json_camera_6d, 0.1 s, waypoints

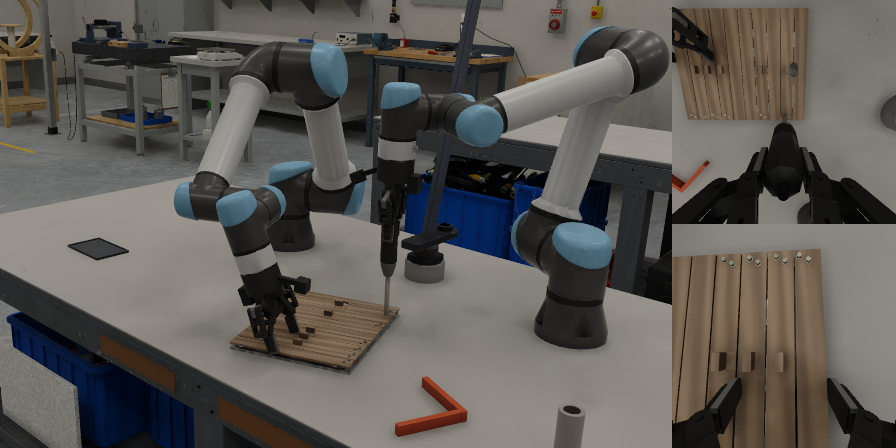R -103 223 1549, 31 93 21, -38 32 -87, 85. L 116 8 1638, -5 96 29, 38 -25 89, 35. Camera 698, 3 -96 -29
{"right": {"position": [-0.103, 0.223, 1.549], "rotation": [0.870, -0.191, -0.454, -0.381, 0.321, -0.867], "gripper": 0.085}, "left": {"position": [0.116, 0.008, 1.638], "rotation": [-0.925, -0.149, 0.349, 0.377, -0.249, 0.892], "gripper": 0.035}}

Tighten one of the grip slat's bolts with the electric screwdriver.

{"right": {"position": [-0.103, 0.223, 1.550], "rotation": [0.871, -0.193, -0.452, -0.382, 0.313, -0.870], "gripper": 0.085}, "left": {"position": [0.116, 0.013, 1.640], "rotation": [-0.925, -0.144, 0.353, 0.379, -0.249, 0.891], "gripper": 0.025}}
